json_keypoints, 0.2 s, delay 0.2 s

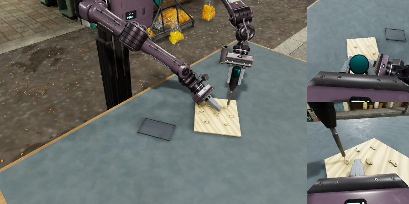R 643 63 22, 87 14 -47, 15 -99 0, 0. L 668 101 169, 26 -51 -82, -89 -45 0, 35. Base. Camera 1070 -746 772, -57 52 -64, 68 73 -1
{"right": {"points": [538.1, 46.6, 77.5, 641.5, 72.9, 21.6, 644.6, 53.1, 21.6]}, "left": {"points": [637.2, 162.3, 266.9, 643.8, 88.6, 168.5, 692.6, 113.4, 168.5]}, "base": [0.0, 0.0, 0.000]}

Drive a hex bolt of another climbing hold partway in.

{"right": {"points": [537.4, 45.6, 71.3, 639.4, 71.9, 13.0, 642.6, 52.1, 13.0]}, "left": {"points": [637.7, 168.3, 265.5, 659.7, 102.6, 167.0, 677.5, 111.7, 167.0]}}
